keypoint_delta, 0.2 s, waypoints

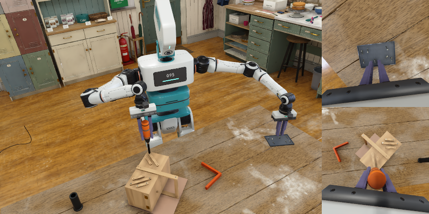R -135 816 984, 5 97 -25, -98 0 -20, 37. L 668 1058 1227, 0 100 0, -100 0 -6, 17. Base. Camera 1854, -4 55 84, 100 8 0

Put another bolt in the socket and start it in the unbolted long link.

R500502499464500495536500509 L500500500495500500504500500 B500500500
